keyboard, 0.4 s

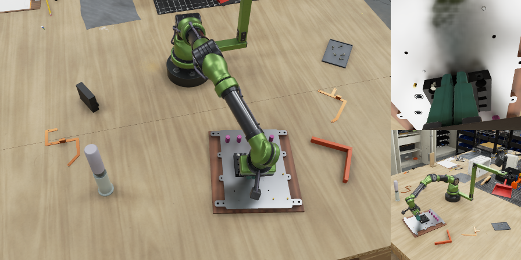R 173 985 584, -1 96 29, -100 0 -3, 6. Camera 1033, 0 79 61, 100 0 0

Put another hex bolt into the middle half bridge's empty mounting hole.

> f1 x6
